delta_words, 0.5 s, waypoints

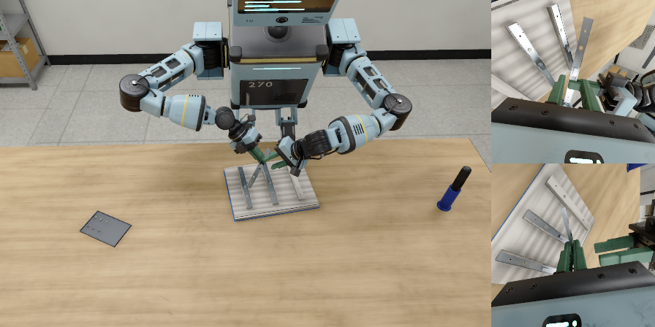R 65 986 942, 64 72 -27, 66 -69 -29, 4. L 92 954 901, -65 71 28, -65 -70 28, 30. Base. Camera 1871, 0 73 68, 100 0 0

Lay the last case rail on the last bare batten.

R right 3 up 1 near 1 tipnear 1 close 4 L right 1 tipaway 0 B500500500
